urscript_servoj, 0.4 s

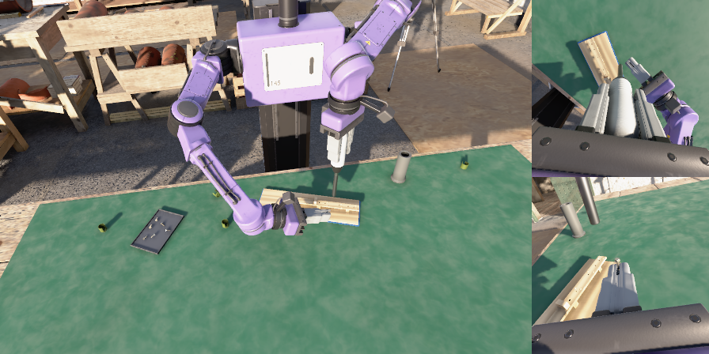R joints 82 25 66 61 25 -65 84, 582 6 78, -8 96 -26, 100 9 0, 2. L joints 132 2 47 62 -3 -101 -70, 568 32 288, -1 1 -100, 63 -77 -1, 32. Torso joints 681. Base. Camera 1143 -174 779, -73 4 -68, 11 99 -7
servoj([1.4330, 0.4319, 1.1444, 1.0659, 0.4294, -1.1387, 1.4735]) # right
rq_move(251) # right
servoj([2.2972, 0.0272, 0.8235, 1.0777, -0.0533, -1.7578, -1.2192]) # left
rq_move(169) # left
set_torso([0.681])
set_base([0.000, 0.000, 0.0000])

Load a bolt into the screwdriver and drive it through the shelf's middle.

servoj([1.4335, 0.4331, 1.1446, 1.0684, 0.4291, -1.1377, 1.4725]) # right
rq_move(255) # right
servoj([2.2459, -0.0294, 0.7995, 1.0265, -0.0676, -1.7070, -1.1824]) # left
rq_move(196) # left
set_base([0.000, 0.000, 0.0004])
